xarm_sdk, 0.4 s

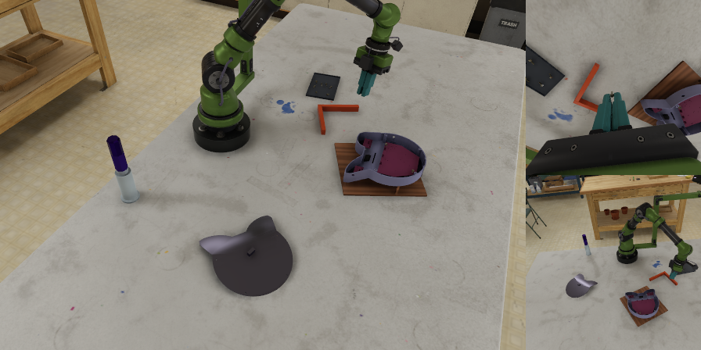R 343 262 107, -5 -18 -98, 94 -33 1, 6. Camera 542 -841 811, -31 64 -70, 90 44 1
arm.set_servo_cartesian([342.6, 261.8, 107.0, 179.5, 10.7, 70.7])
arm.set_gripper_position(55)

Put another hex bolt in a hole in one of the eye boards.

arm.set_servo_cartesian([383.6, 180.7, 126.1, 179.5, 10.6, 69.3])
arm.set_gripper_position(31)
